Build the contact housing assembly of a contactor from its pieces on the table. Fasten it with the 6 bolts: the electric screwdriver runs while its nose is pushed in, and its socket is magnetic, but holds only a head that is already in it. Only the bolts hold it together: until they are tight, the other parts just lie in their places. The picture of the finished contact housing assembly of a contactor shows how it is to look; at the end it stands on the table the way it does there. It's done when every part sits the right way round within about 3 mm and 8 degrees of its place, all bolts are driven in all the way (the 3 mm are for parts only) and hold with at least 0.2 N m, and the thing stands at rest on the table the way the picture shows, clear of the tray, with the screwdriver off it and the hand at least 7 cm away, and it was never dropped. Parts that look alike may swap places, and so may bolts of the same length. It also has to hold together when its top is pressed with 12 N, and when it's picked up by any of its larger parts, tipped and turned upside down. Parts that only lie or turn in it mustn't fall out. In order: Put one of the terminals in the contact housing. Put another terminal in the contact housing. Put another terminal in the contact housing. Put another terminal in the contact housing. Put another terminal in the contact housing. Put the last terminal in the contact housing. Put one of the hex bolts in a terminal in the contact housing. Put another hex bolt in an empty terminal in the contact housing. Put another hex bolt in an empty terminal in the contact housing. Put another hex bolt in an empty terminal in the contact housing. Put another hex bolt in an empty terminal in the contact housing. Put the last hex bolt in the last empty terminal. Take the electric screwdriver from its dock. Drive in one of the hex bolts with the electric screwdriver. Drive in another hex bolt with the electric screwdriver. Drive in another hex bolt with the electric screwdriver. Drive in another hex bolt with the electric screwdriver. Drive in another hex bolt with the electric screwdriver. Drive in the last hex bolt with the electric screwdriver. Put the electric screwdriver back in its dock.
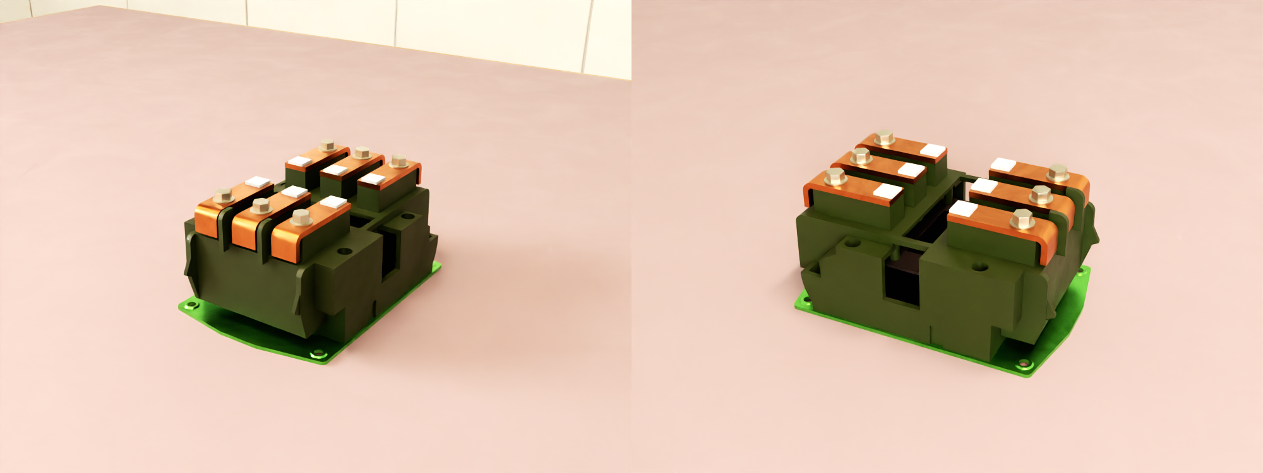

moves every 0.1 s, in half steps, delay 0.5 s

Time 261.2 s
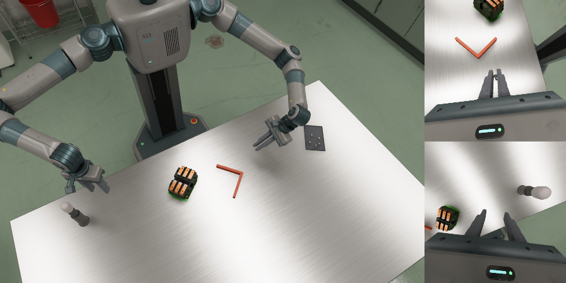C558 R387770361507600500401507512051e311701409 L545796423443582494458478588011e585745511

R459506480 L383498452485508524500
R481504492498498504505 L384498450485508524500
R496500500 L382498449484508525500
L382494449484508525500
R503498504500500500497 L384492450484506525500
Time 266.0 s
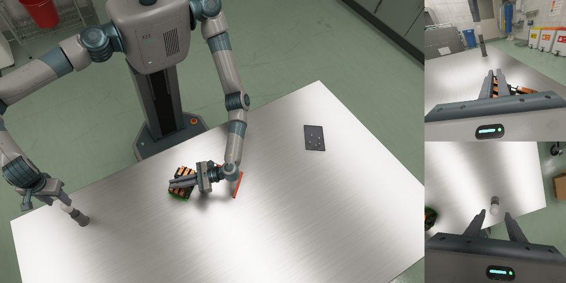C558 R361764347500600501400500502056e307699414 L455799380404526489488498599011e530771472

L498500504
L501500503
L502500501
L504500502
hold
L503498504
L502500505
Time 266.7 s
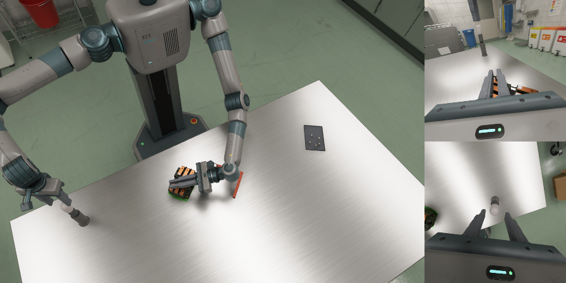C558 R361764347500600501400500502056e307699414 L455799380404526489488498599011e529771472

L500500504
L498500504
hold
L499500502
hold
L502500501
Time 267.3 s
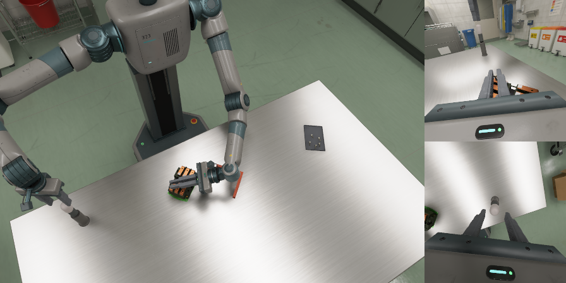C558 R361764347500600501400500502056e307699414 L455800380404526489488498599011e530771472

hold
L503500504
hold
L503500506
L500500504
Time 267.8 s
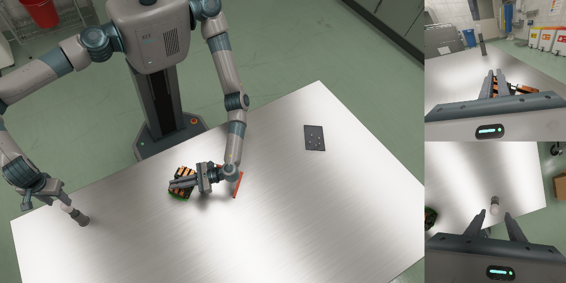C558 R361764347500600501400500502056e307699414 L455800380404526489488498599011e529771472

hold
L499500502
L501500503
L503500504
L503500504
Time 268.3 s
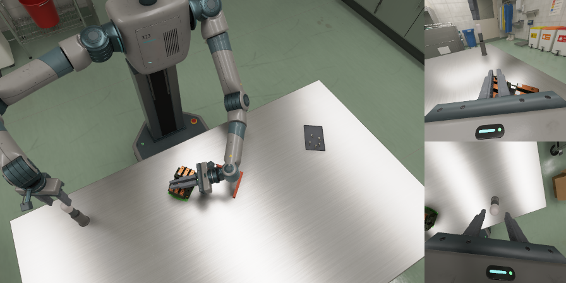C558 R361764347500600501400500502056e307699414 L455801380404526489488498599011e529771472

hold
L500500504
L498500504
L499500502
L499500502
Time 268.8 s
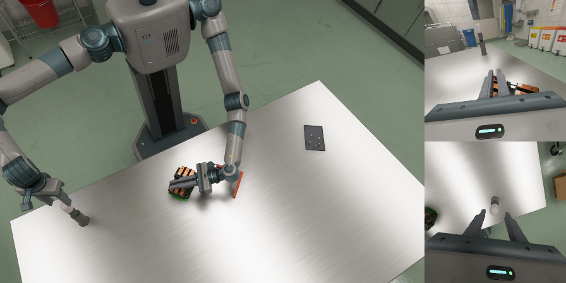C558 R361764347500600501400500502056e307699414 L455801380404526489488498599011e529771472

hold
L501500503
hold
L503500504
L501500503
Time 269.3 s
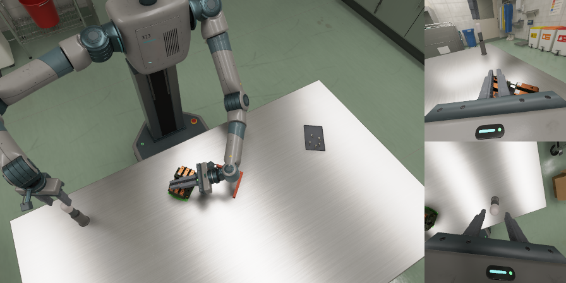C558 R361764347500600501400500502056e307699414 L455802381404526489488498599011e529771472

hold
L501502503
hold
hold
L501502503500500500500
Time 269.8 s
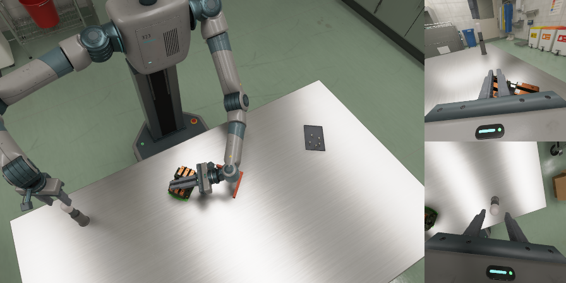C558 R361764347500600501400500502056e307699414 L455802381404526489488498599011e529771472

hold
hold
Le523478487
hold
hold
hold
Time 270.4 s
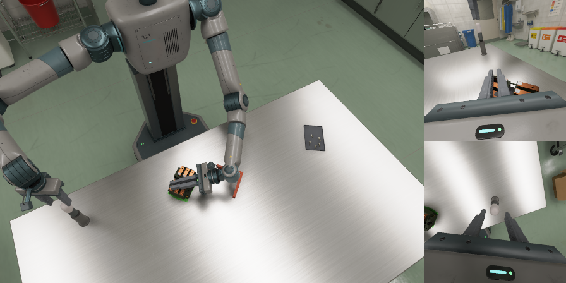C558 R361764347500600501400500502056e307699414 L455802381404525489488498599011e528771472

hold
hold
hold
hold
hold
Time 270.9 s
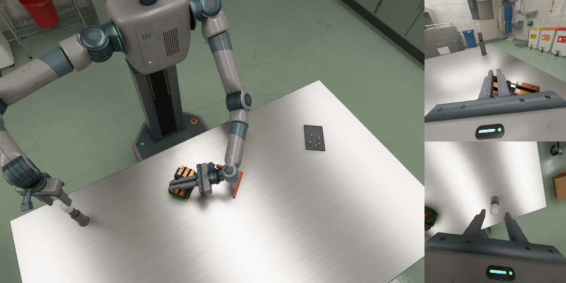C558 R361764347500600501400500502056e307699414 L455803381404525489488498599011e531769471

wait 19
L503500504501500498514
L503498504501500498506
hold
hold
hold
hold
hold
hold
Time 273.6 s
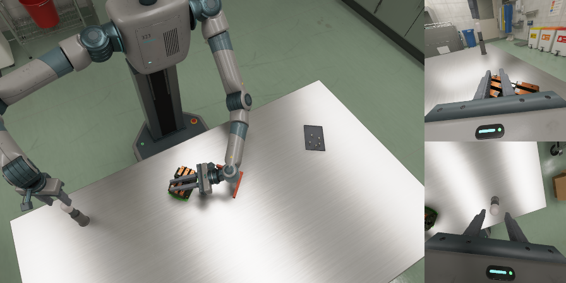C558 R361764347500600501400500502056e307699414 L455803381404525489488498599016e532769471

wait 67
L501496503
L507482504
L515466506499498502500
L532452508504492505500
L549450515510484510500
L575462525519468519500
L599478536528452529500
L616492543534442537500
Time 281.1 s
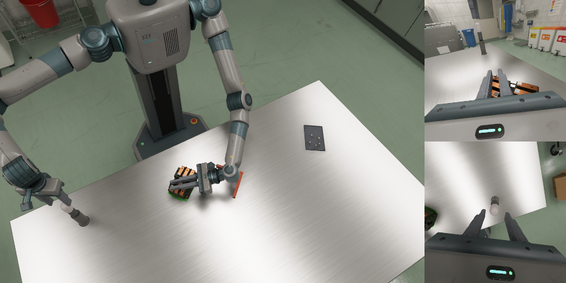C558 R361764347500600501400500502056e307699414 L456801381404525489488498599017e534769472

L621496546539438542500
L624500545541438543500
L624502545541438545500
L626506544542438548500
L628510545541438550500
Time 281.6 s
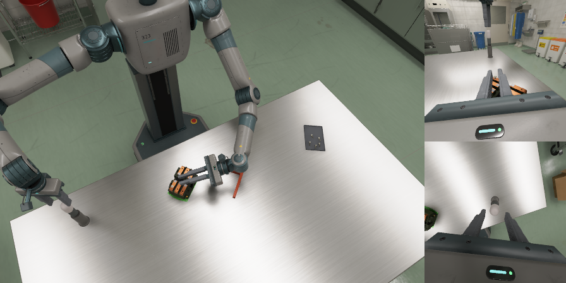C558 R361764347500600501400500502056e307699414 L470794385406517470468483593017e547776493

L629512548540438552500
L628512549540438552500
L626510548541438554500
L624510547539438553500
L622510548538440555500
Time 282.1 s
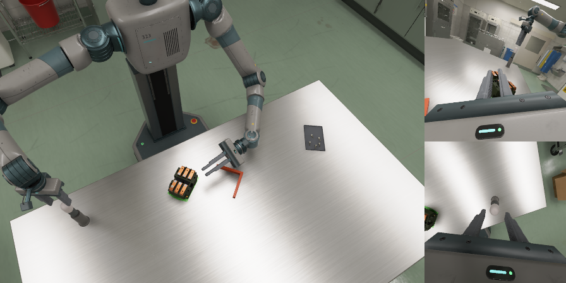C558 R361764347500600501400500502056e307699414 L497794394426505433443442559017e556783527

L621510550537440554500
L623512551536440556500
L624514552536438556500
L623516554536438556500
L620516556534438555500
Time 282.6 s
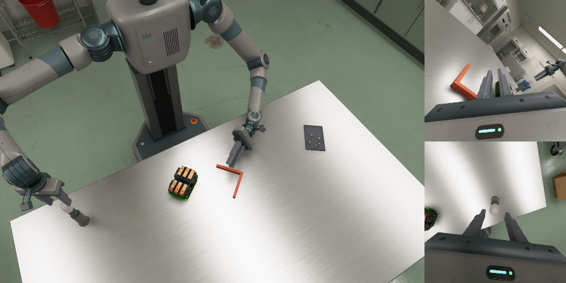C558 R361764347500600501400500502056e307699414 L525797404463508408457410510017e564776551

L619518558534438555500
L618520560534438555500
L615518561533436552500
L612518561533436552500
L611518560533436552500
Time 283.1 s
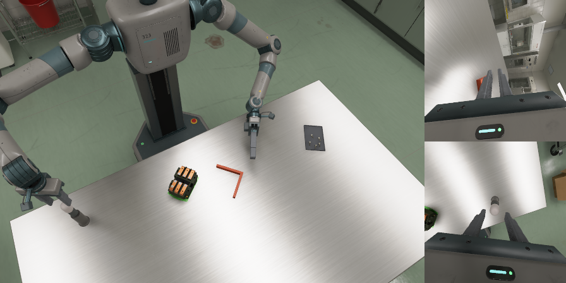C558 R361764347500600501400500502056e307699414 L552800415500527404503404473017e578761560

L609518559533434552500
L606518560533434552500
L603520561533434552500
L601518565533434552500
L598516567534434550500
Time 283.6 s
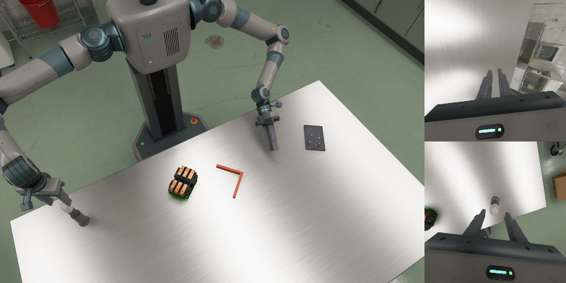C558 R361764347500600501400500502056e307699413 L578804428527555421556425466017e585749561

L597512569535434549500
L595510568535434549500
L595510568537434550500
L590512565536436547500
L568524551529450539500
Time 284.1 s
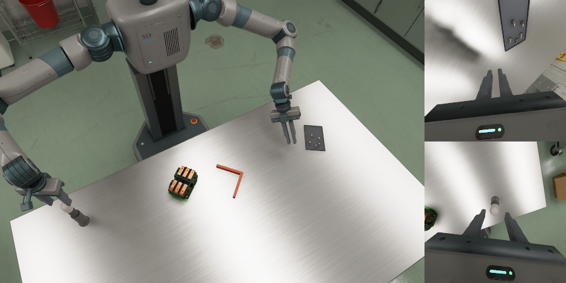C558 R361764347500600501400500502056e307699414 L602809441530583454592461490017e590742556

L543534535521466525500
L522528519509482512500
L509514509
L503502504501498498500
hold
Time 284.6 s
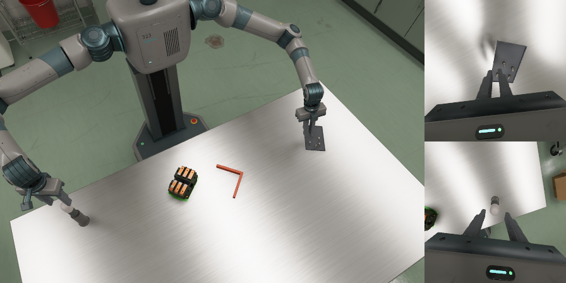C558 R361764347500600501400500502056e307699414 L623812456509599490594495532017e592740543

hold
hold
hold
hold
hold
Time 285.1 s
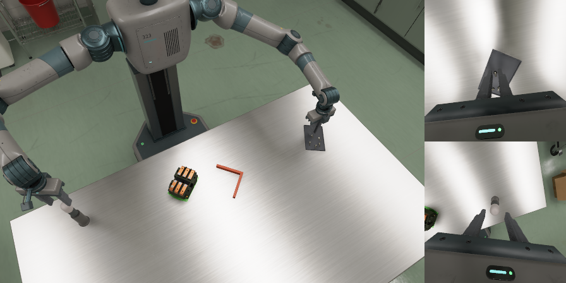C558 R361764348500600501400500502056e307699414 L627816459502600497590500543017e591741539

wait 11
L500504504
L498508504
L497512505
L498514504499502502500
L498514504
L499512502
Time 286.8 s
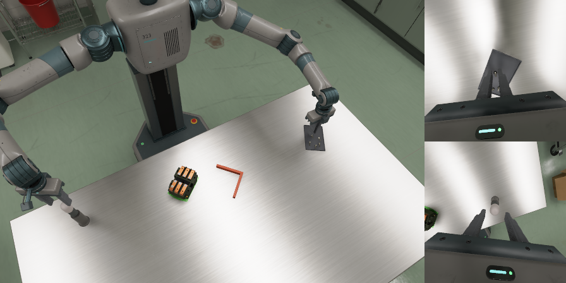C558 R361764347500600501400500502056e307699414 L627817459502600497590499543017e591742539

L499510502
L499508502
L499506502
L499504502
hold
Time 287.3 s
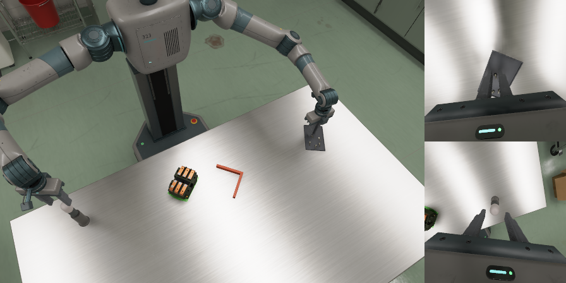C558 R361764347500600501400500502056e307699414 L627820459501600496591500542017e591743539

L499500502500500500483
hold
hold
hold
hold
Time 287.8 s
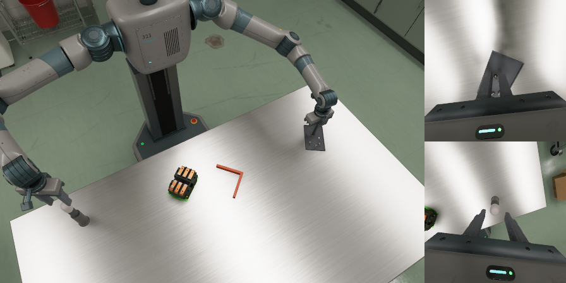C558 R361764347500600501400500502056e307699414 L627821459501600497591500542017e591743539

hold
hold
hold
hold
hold
Le489524492
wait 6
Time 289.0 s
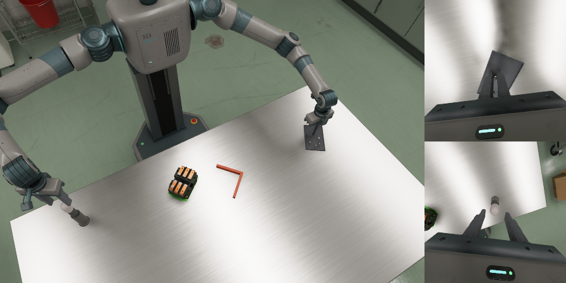C558 R361764347500600501400500502056e307699414 L627821459501600496591501542011e589746538

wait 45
L499492502
L499478502
L493460501500498500500
L481444494500496504500
L457440483501490510500
L427450467501484519500
L398464453503480524500
L384474446501476528500
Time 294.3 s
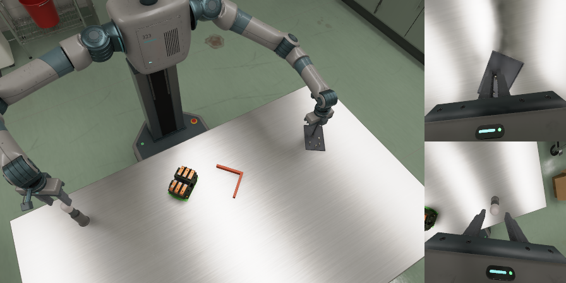C558 R361764347500600501400500502056e307699414 L627819459501600497591500542011e590745539

L378478445503476529500
L378480445503476529500
L378478445503476529500
L380476441504476530500
L382474440504476530500
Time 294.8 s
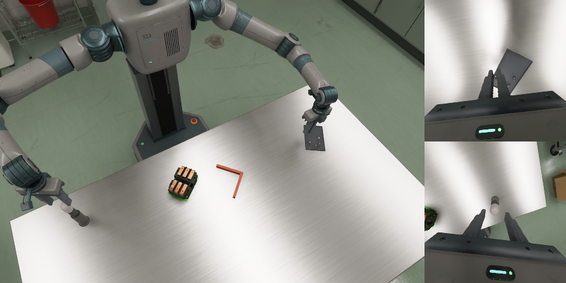C558 R361764347500600501400500502056e307699414 L613809453491600497585509551011e589746534

L384472441506476531500e485510448
Re503494495 L382472445506476531500
L381470446507476529500
L376472448509478530500
L376474448509478530500
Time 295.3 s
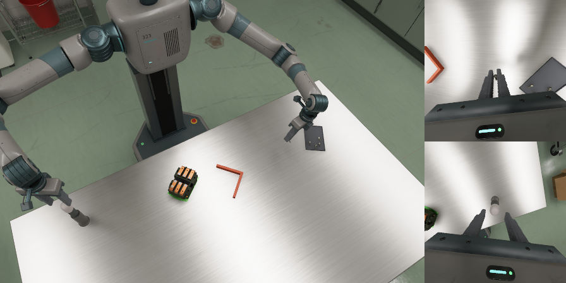C558 R361764347500600501400500502056e307699414 L586804440471596495570525567011e584753523

L376478448511478531500
L378480445511478531500
L380484444513480530500
L381486442513480530500e452530442
L382490440513480530500
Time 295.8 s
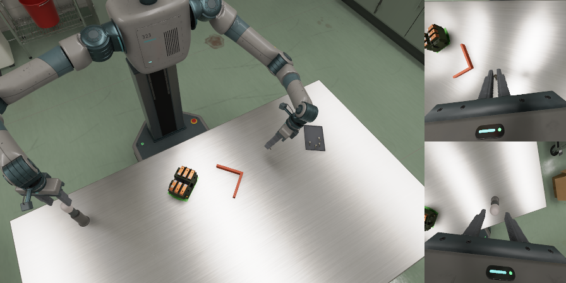C558 R361764347500600501400500502056e307698414 L559799427451587494550534579011e578756513

L383494438513482530500
L382498440515482531500
L381498442516482529500
L380496444516482529500
L381494446516484529500
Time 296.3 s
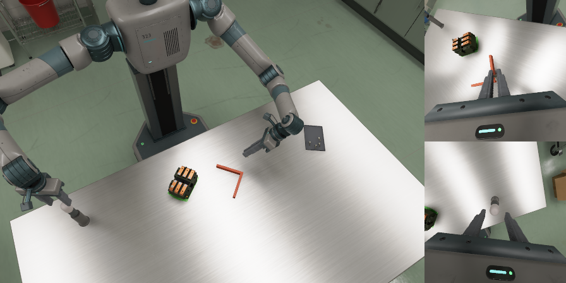C558 R361764347500600501400500502056e307699414 L532795414434575493529534589011e568764501

L383496447518486530500
L384496446518486530500
L384494446520488529500
L382494445520488529500
L382494445520488529500
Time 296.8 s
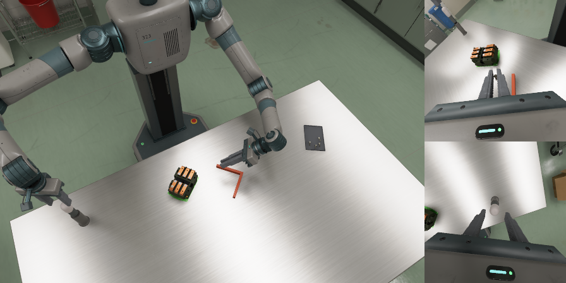C558 R361764347500600501400500502056e307699414 L506795400420559491509527596011e553770489

L385494444519488528500
L397500451518490526500
L423516462513492518500
L453528477508494511500
L480524491
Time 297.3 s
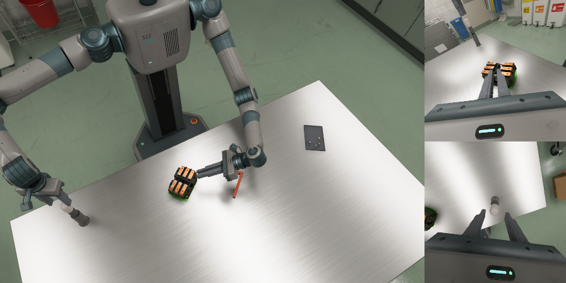C558 R361764347500600501400500502056e307699414 L479794388409540491496512599011e535773478

hold
hold
L501498503500500500500
hold
hold
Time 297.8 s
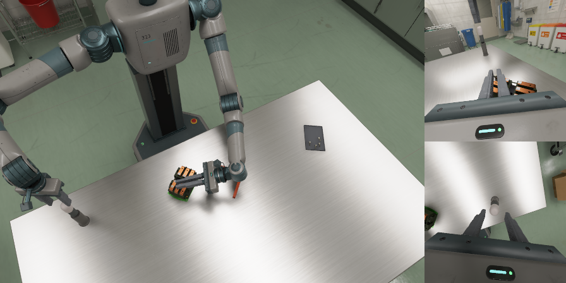C558 R361765347500600501400500502056e307699414 L461797378404526489489500599011e522773471

hold
hold
hold
hold
hold
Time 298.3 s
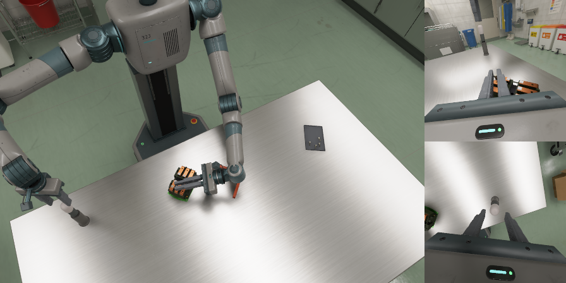C558 R361764347500600501400500502056e307699414 L461798378404526489488500599011e521773471

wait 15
L501500503501500503500
L501502503
hold
hold
L501498503
L501500503
hold
L501500503
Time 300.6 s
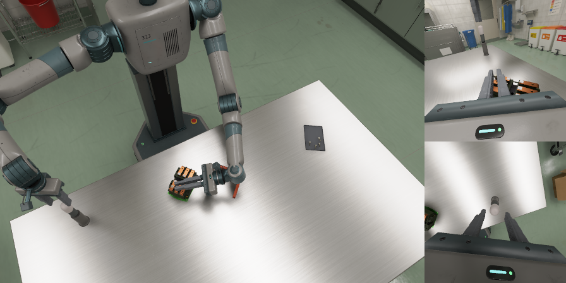C558 R361764347500600501400500502056e307699414 L461799378404525489488499599011e521773470

hold
L500500504
L498500504
hold
L502498501
L502498501
L504500502
